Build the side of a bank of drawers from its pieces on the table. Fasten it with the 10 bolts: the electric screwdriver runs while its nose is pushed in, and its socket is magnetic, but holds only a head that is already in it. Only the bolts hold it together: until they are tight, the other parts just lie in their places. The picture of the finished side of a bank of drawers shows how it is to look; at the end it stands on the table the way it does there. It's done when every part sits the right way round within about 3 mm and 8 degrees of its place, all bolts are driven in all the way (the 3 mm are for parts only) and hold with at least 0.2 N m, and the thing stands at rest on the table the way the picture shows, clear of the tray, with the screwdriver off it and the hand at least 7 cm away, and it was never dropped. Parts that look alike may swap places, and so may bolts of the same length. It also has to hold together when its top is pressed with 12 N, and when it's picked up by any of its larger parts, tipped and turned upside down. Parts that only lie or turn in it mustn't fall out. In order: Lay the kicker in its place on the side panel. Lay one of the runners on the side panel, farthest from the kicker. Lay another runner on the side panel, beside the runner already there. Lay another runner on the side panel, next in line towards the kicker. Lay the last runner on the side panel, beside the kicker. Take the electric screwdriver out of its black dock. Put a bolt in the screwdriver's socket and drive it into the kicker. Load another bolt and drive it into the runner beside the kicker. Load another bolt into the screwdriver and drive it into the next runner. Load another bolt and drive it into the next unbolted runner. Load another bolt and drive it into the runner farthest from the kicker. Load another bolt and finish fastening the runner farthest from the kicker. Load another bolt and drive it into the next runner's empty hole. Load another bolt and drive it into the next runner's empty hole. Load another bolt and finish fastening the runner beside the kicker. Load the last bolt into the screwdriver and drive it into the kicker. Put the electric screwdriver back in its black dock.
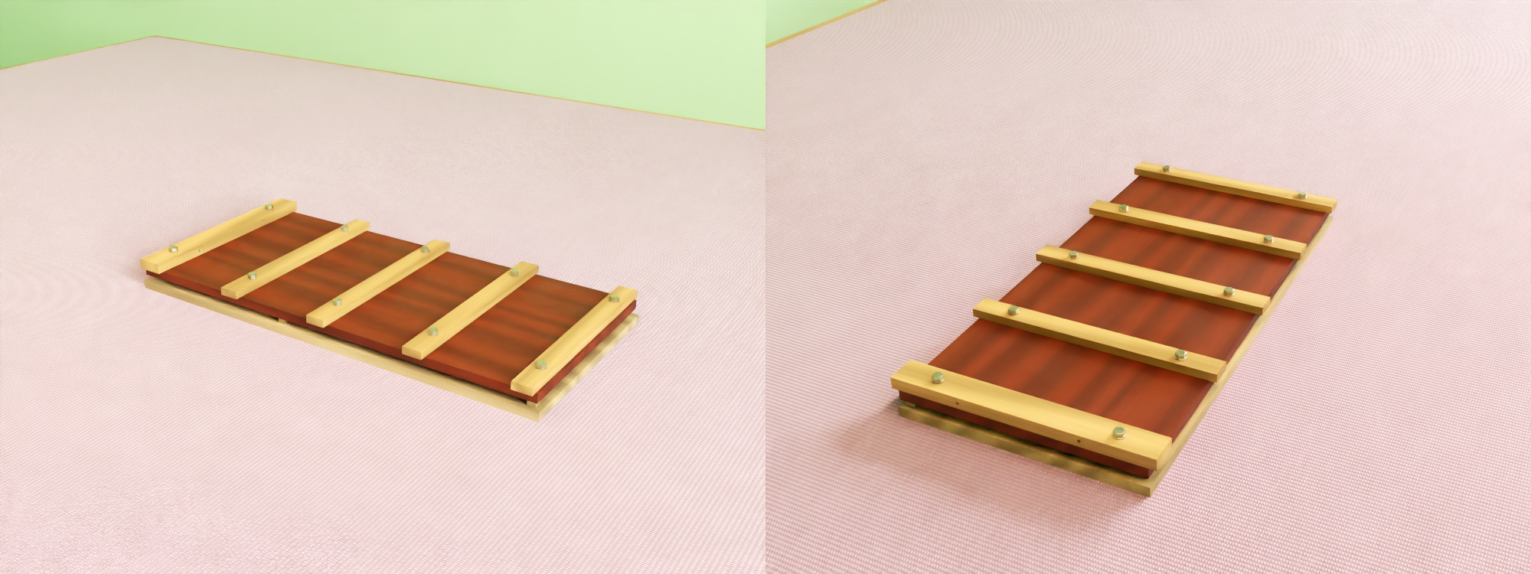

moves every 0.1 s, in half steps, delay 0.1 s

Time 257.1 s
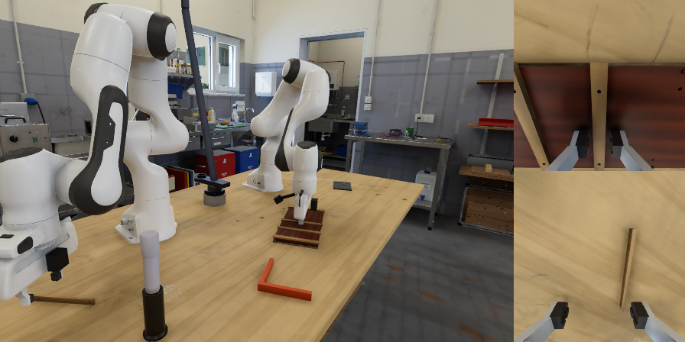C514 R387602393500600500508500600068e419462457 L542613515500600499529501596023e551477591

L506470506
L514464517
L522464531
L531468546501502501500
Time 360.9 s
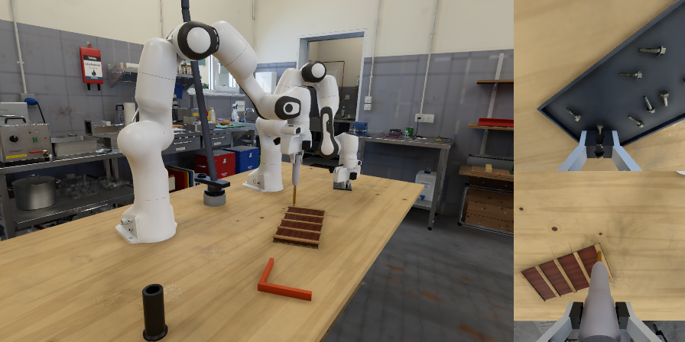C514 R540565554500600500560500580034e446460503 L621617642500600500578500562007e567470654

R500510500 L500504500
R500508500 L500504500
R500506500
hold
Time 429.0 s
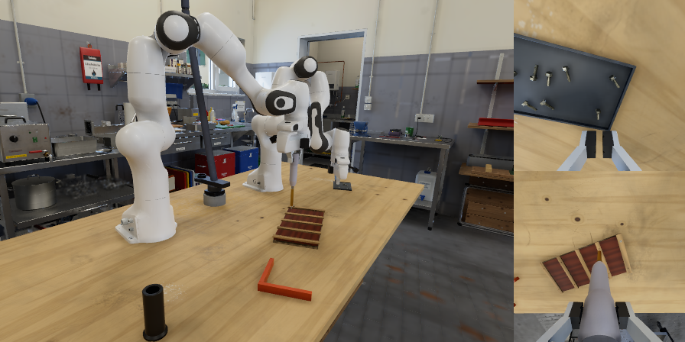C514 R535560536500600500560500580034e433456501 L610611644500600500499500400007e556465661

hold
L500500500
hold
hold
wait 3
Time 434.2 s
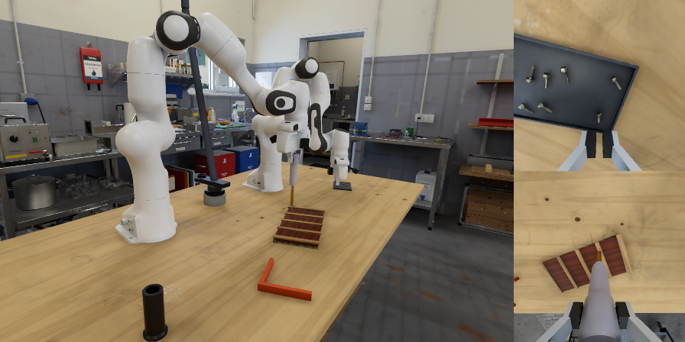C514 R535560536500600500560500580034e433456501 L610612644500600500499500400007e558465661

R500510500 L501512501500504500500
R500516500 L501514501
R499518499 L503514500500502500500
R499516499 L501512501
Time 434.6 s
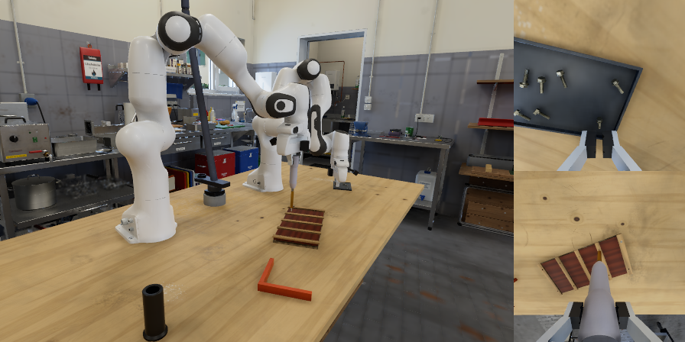C514 R535562536500600500560500580034e435456501 L610615644500600500497500400007e560467662

R500510500 L500510497
R500508500 L501506499
R500510500 L501504499
R500510500 L500504500
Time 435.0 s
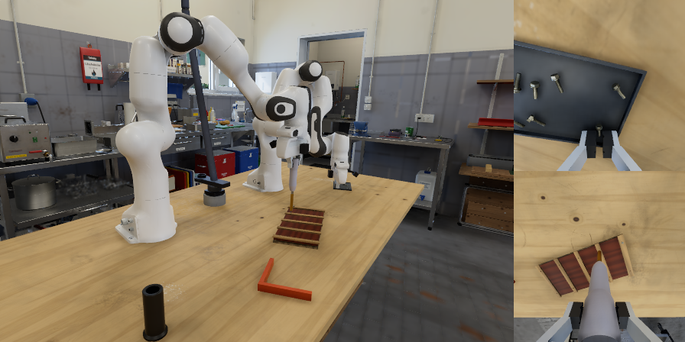C514 R535565536500600500560500580034e436457501 L610617644500600500496500400007e562469663

R500504500 L499504501
hold
R500500500
hold
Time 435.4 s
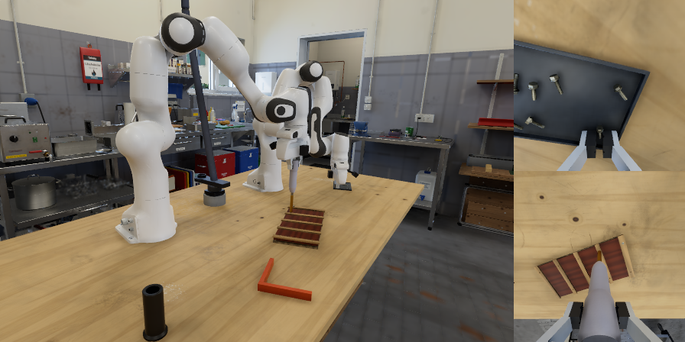C514 R535566536500600500560500580034e437457501 L610617644500600500496500400007e563469663

L500500500500500500493
hold
hold
hold
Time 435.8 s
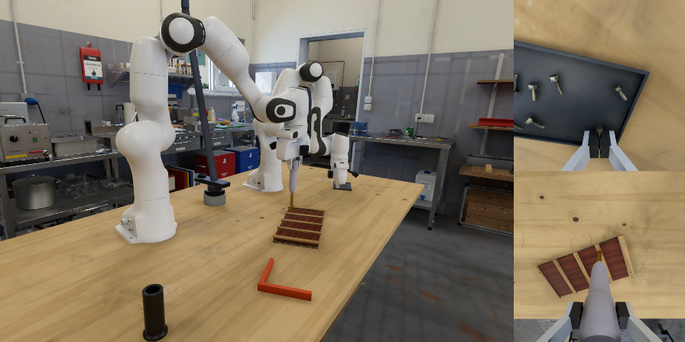C514 R535566536500600500560500580034e437457501 L610617644500600500496500400002e563469663

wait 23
R499504501
R497508500
R497514500
R499514499
R500512500
hold
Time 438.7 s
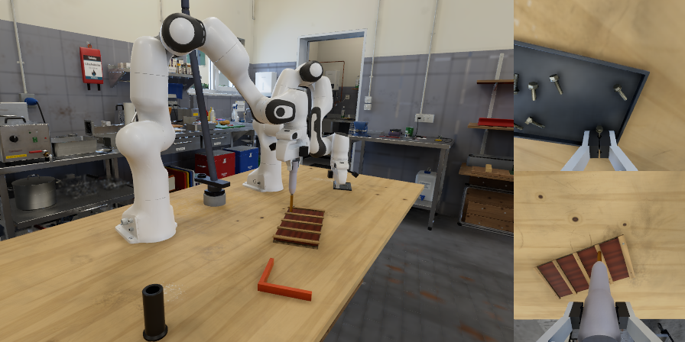C514 R535567536501600500560500580034e438457501 L610617644500600500496500400002e563469663

hold
R499510499
R499512499
hold
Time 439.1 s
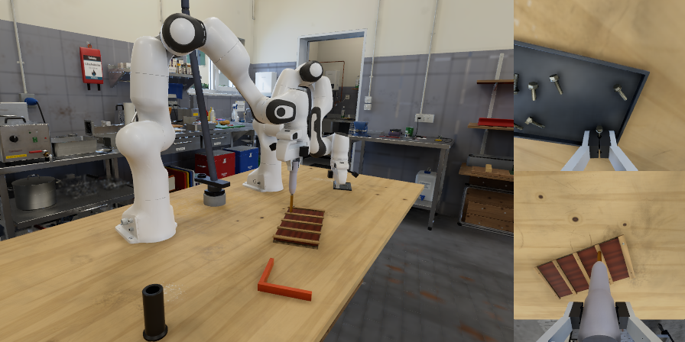C514 R535567536500600500560500580034e438457501 L610617644500600500496500400002e563469663

hold
hold
hold
hold
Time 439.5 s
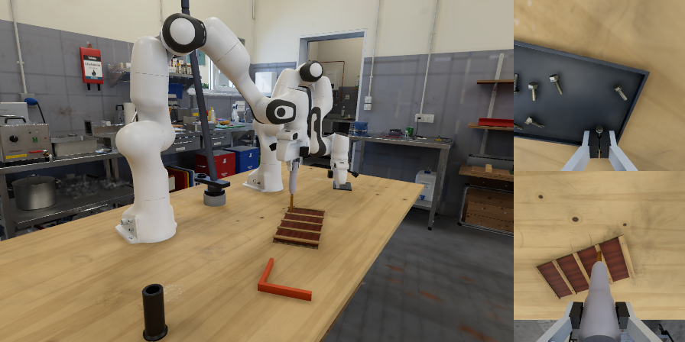C514 R535567536500600500560500580034e438457501 L610617644500600500496500400002e563469663

hold
hold
hold
hold
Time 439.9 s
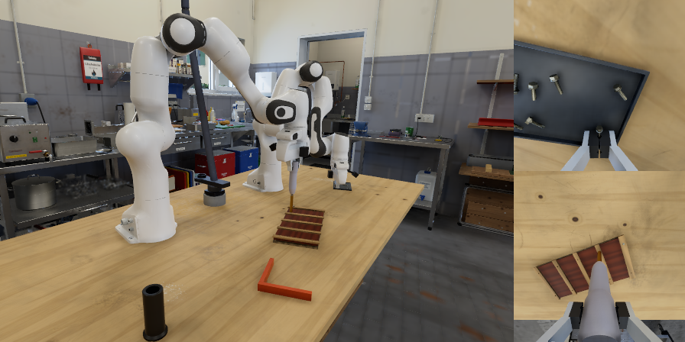C514 R535568536500600500560500580034e438457501 L610617644500600500496500400002e563469663

hold
R499512501
hold
R499512499
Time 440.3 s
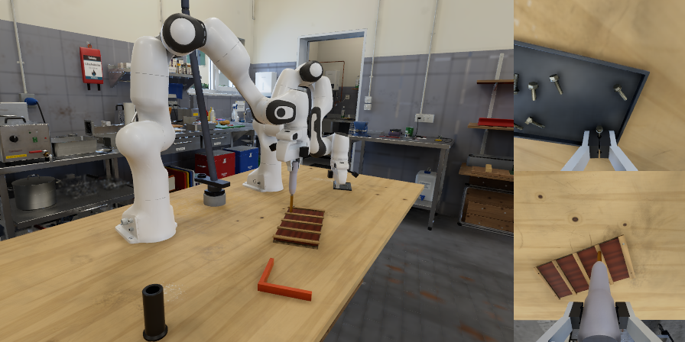C514 R535568536500600500560500580034e438457501 L610617644500600500496500400002e563469663

hold
hold
R497512500
hold
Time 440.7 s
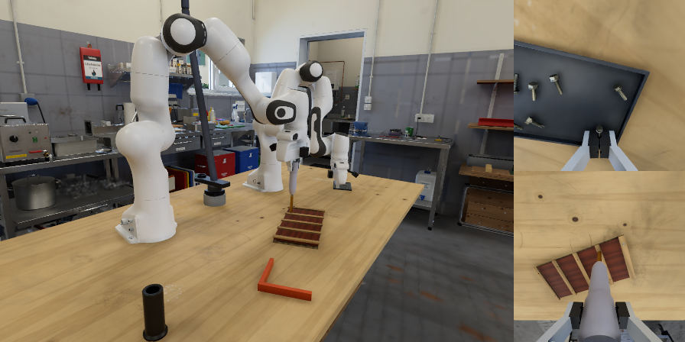C514 R535568536500600500560500580034e438457501 L610617644500600500496500400002e563469663

hold
hold
hold
R499512499
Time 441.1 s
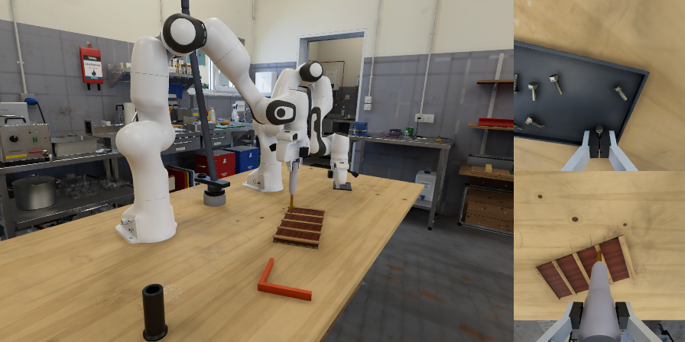C514 R535568536500600500560500580034e438457501 L610617644500600500496500400002e563469663

hold
hold
hold
R499512499
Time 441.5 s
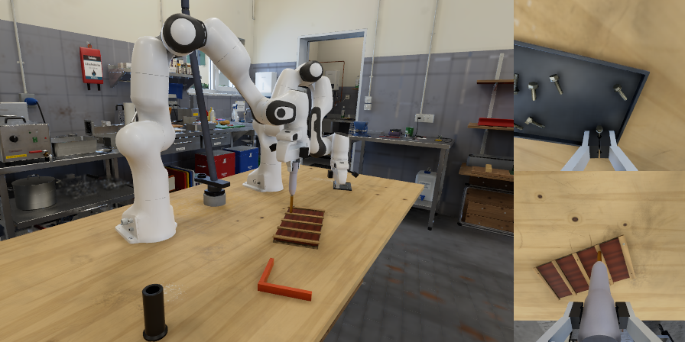C514 R535568536500600500560500580034e438457501 L610617644500600500496500400002e563469663

hold
R497512500
hold
R497512500
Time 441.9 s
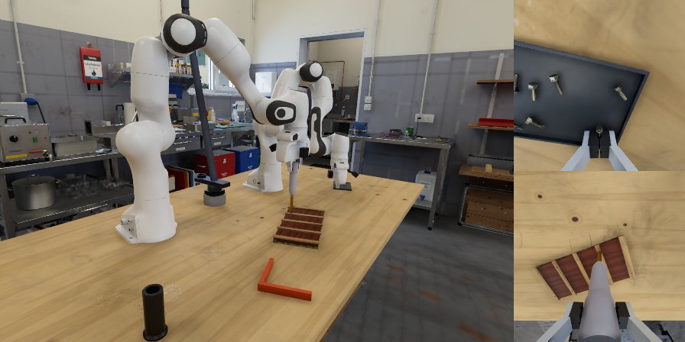C514 R535568536500600500560500580034e438457501 L610617644500600500496500400002e563469663

hold
R499512499
hold
hold
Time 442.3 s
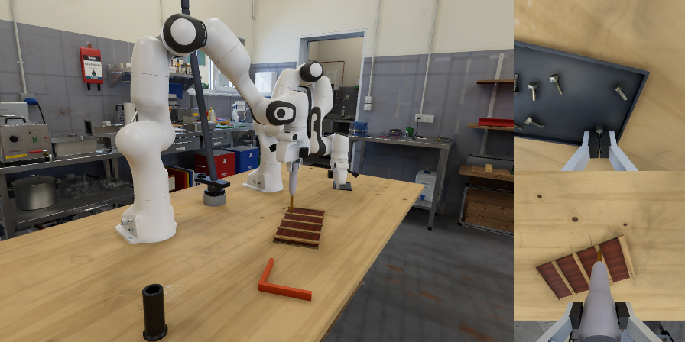C514 R535568536500600500560500580034e438457501 L610617644500600500496500400002e563469663

hold
hold
hold
hold
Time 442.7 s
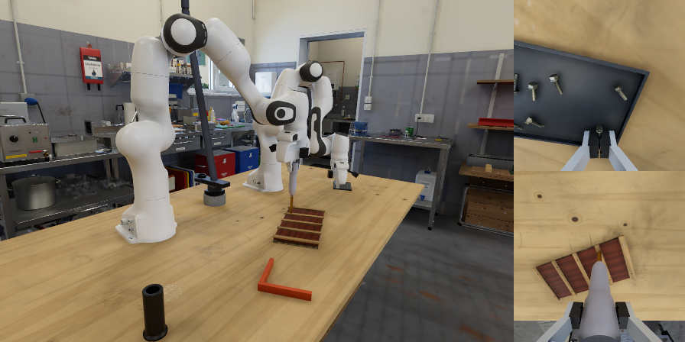C514 R535569536500600500560500580034e439457501 L610617644500600500496500400002e563469663

hold
hold
hold
hold
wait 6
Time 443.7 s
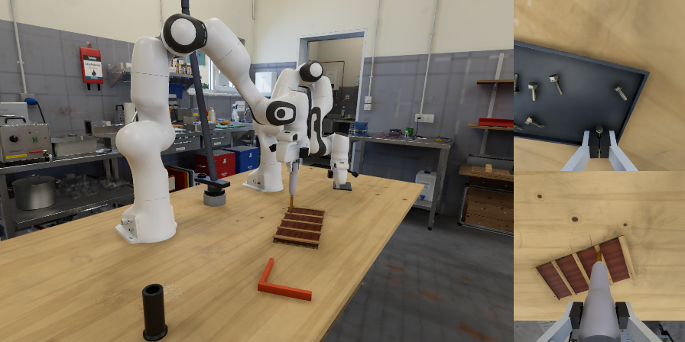C514 R535569536500600500560500580034e439457501 L610617644500600500496500400002e563469663

hold
hold
hold
hold
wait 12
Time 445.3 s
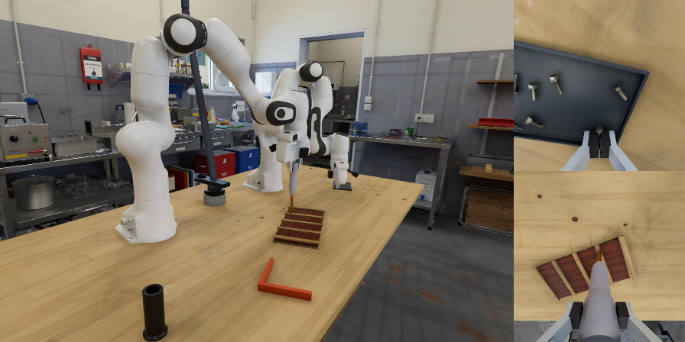C514 R535569536500600500560500580034e439457501 L610617644500600500496500400002e563469663

hold
hold
hold
hold
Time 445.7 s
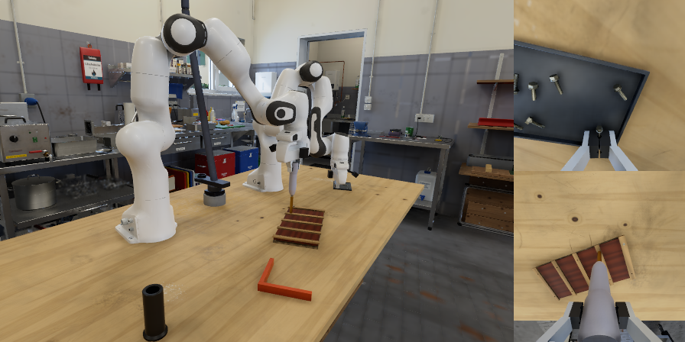C514 R535569536500600500560500580034e439457501 L610617644500600500496500400002e563469663

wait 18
R499504499 L500494500
R501498501499500501500 L500486497
R511498511493500507500 L500476497500496500500
R519504526486500511500 L497470494499492501500
R524506533481500513500 L496464487496484504500
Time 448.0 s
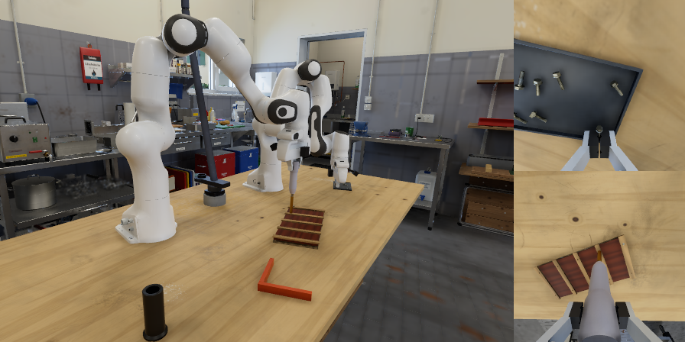C514 R536568537498600498560503580034e440458501 L610614644500600500497500400002e560467662

R524506536480500514500 L492462477491474506500
R526508536481500515500e568538506 L490460470490464507500
R526510536481498515500 L488464464489454511500
R525510534483500514500 L485470456487444515500
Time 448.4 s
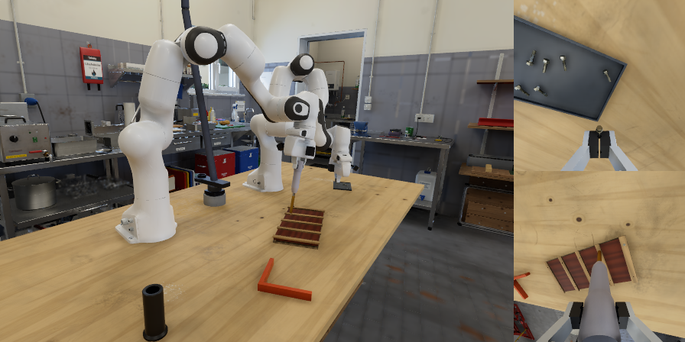C514 R541569544486597481559524577034e454465503 L609606639497600494516495401002e551461658

R524508533484500510500 L484474449486438520500
R518502524489500508500 L484476446486436522500
R513494516494500506500 L485478447486436522500
R506478509500500500500 L485478447487436527500
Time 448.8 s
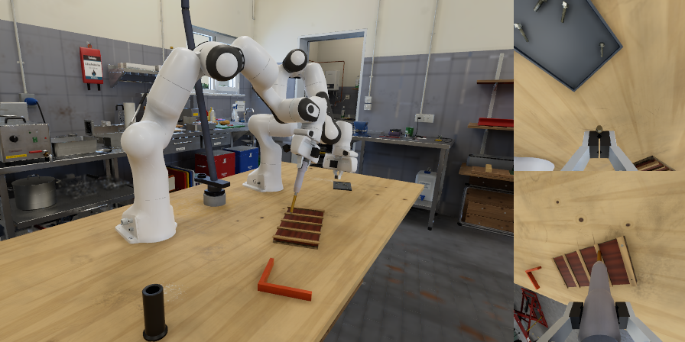C514 R546570550477592469556539573034e465474507 L605600629490598482559491419002e545458653

R501464501504498496500 L485480445488436528500
R504462496506500494500 L487480443490438530500
R510466493506500494500 L487482443490440532500
R519454490510500493500 L482482445491440537500
